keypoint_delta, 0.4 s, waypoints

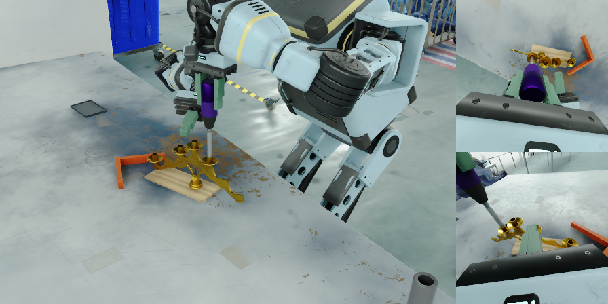R -104 547 1106, -27 34 -90, -96 0 29, 0. L -38 434 1023, -1 100 -1, -80 0 60, 36. Base. Camera 1442, 0 48 88, 100 -1 0

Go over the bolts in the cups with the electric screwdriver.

R500499500504502499496502501 L500500500528501478472501521 B500500500
